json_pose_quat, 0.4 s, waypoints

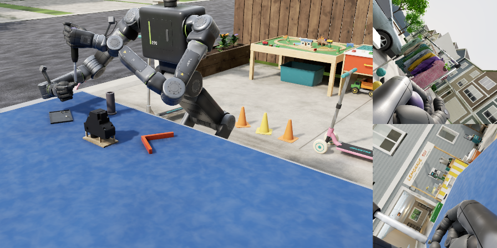R 475 -117 935, -58 78 24, 80 59 0, 0, tips 18 41 106, 19 54 108, 7 43 69, -10 41 62, -21 40 56. L 475 -160 1170, 4 -98 22, -99 -7 -13, 0, tips 36 -63 103, 20 -36 69, 5 -35 69, -9 -31 64, -22 -32 60. Base. Camera 1397 1328 1423, -69 -62 -38, -66 75 0
{"right": {"position": [0.475, -0.117, 0.935], "rotation": [0.703, -0.277, -0.551, -0.356], "gripper": 0.000, "thumb": [0.018, 0.041, 0.106], "index": [0.019, 0.054, 0.108], "middle": [0.007, 0.043, 0.069], "ring": [-0.010, 0.041, 0.062], "little": [-0.021, 0.040, 0.056]}, "left": {"position": [0.475, -0.160, 1.170], "rotation": [0.500, 0.421, -0.463, 0.598], "gripper": 0.000, "thumb": [0.036, -0.063, 0.103], "index": [0.020, -0.036, 0.069], "middle": [0.005, -0.035, 0.069], "ring": [-0.009, -0.031, 0.064], "little": [-0.022, -0.032, 0.060]}, "base": [0.000, 0.000, 0.000]}

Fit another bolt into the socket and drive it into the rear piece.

{"right": {"position": [0.475, -0.117, 0.937], "rotation": [0.700, -0.281, -0.548, -0.362], "thumb": [0.018, 0.042, 0.106], "index": [0.019, 0.052, 0.106], "middle": [0.007, 0.044, 0.069]}, "left": {"position": [0.475, -0.160, 1.171], "rotation": [0.499, 0.423, -0.465, 0.597], "thumb": [0.035, -0.066, 0.102], "index": [0.021, -0.046, 0.055], "middle": [0.005, -0.045, 0.061], "ring": [-0.010, -0.042, 0.055], "little": [-0.021, -0.041, 0.049]}}
